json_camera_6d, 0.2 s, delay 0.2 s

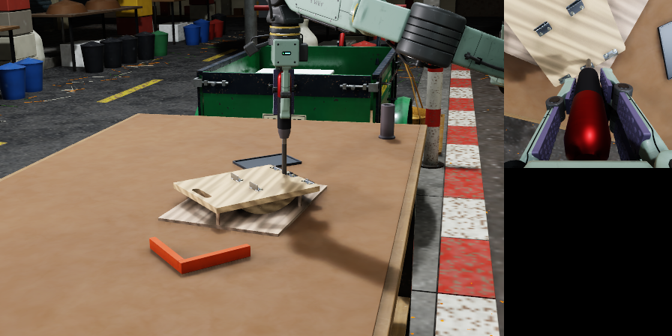R 69 -128 1478, 0 96 28, -4 -28 96, 29. Base. Camera 483, -2 -96 -28
{"arm": {"position": [0.069, -0.128, 1.478], "rotation": [-0.999, 0.014, -0.033, -0.035, -0.279, 0.960], "gripper": 0.029}, "base": [0.000, 0.000, 0.000]}

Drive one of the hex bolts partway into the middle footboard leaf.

{"arm": {"position": [0.070, -0.127, 1.478], "rotation": [-0.999, 0.014, -0.033, -0.036, -0.280, 0.959], "gripper": 0.015}, "base": [0.000, 0.000, 0.000]}
